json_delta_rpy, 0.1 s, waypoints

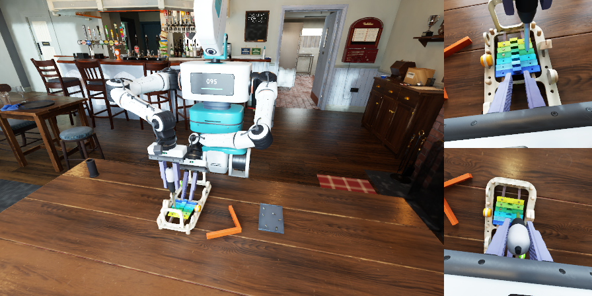R 488 -76 153, -1 0 -100, -1 -100 0, 34. L 421 -47 44, 65 0 -76, 0 -100 0, 25. Base. Camera 1101 245 644, -88 -18 -45, -20 98 1

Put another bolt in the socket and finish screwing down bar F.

{"right": {"position": {"x": -0.2, "y": 0.0, "z": -3.1}, "grip": 0.19}, "left": {"position": {"x": 0.0, "y": 0.0, "z": -2.9}, "rotation": {"roll": 0.0, "pitch": 0.3, "yaw": 0.0}}, "base": {"forward": -0.4, "left": 0.0, "turn_left": 0.0}}
